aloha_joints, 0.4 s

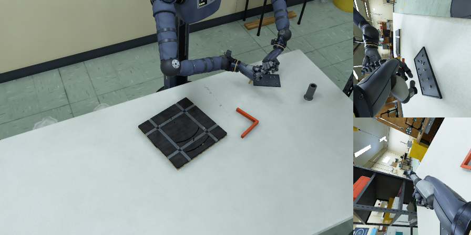R joints 52 30 -98 104 128 57 41, 540 37 225, 45 86 23, 88 -39 -27, 0, tips 66 95 80, 22 36 70, 5 31 62, -11 29 60, -29 43 73. L joints 29 56 -59 98 -73 34 57, 486 183 47, 63 -25 -74, 38 93 0, 1, tips 17 -35 106, 18 -59 108, 6 -44 74, -10 -40 66, -21 -39 59. Torso joints 737. Base. Camera 1246 -1119 1369, -49 41 -77, 64 77 0
[0.498, 0.982, -1.029, 1.702, -1.271, 0.591, 0.989, 0.01, 0.017, -0.035, 0.106, 0.018, -0.059, 0.108, 0.006, -0.044, 0.074, -0.010, -0.040, 0.066, -0.021, -0.039, 0.059, 0.910, 0.525, -1.715, 1.811, 2.228, 1.001, 0.712, 0.00, 0.066, 0.095, 0.080, 0.022, 0.036, 0.070, 0.005, 0.031, 0.062, -0.011, 0.029, 0.060, -0.029, 0.043, 0.073, 0.737, 0.000, 0.000, 0.000]

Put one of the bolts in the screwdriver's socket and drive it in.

[0.677, 0.970, -1.156, 1.730, -1.561, 0.592, 1.607, 0.01, 0.017, -0.035, 0.106, 0.018, -0.058, 0.108, 0.006, -0.044, 0.074, -0.010, -0.040, 0.066, -0.021, -0.039, 0.060, 0.876, 0.760, -1.754, 2.012, 2.167, 1.137, 0.603, 0.00, 0.064, 0.096, 0.080, 0.022, 0.037, 0.067, 0.005, 0.032, 0.059, -0.011, 0.031, 0.058, -0.029, 0.043, 0.072, 0.739, 0.000, 0.000, 0.000]
